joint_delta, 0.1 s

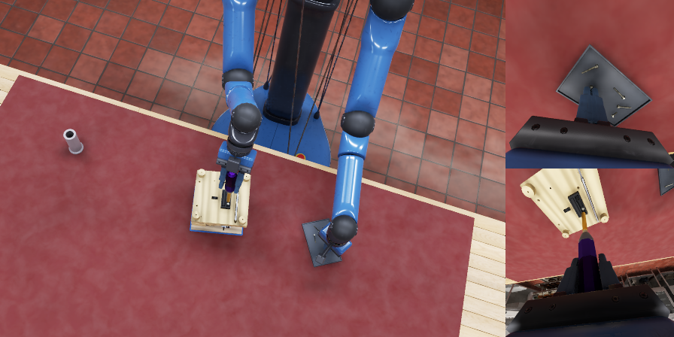R joints -20 32 105 -10 -109 15, 629 -55 304, 49 1 -87, 0 100 1, 34. L joints 8 34 52 -1 -87 141, 616 293 16, -3 2 -100, -52 -85 0, 2. Torso joints 675. Base. Camera 1170 51 1660, -41 -4 -91, -29 95 9

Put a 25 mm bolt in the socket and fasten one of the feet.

R500500501500499500490 L500498505500498500498 B500500500
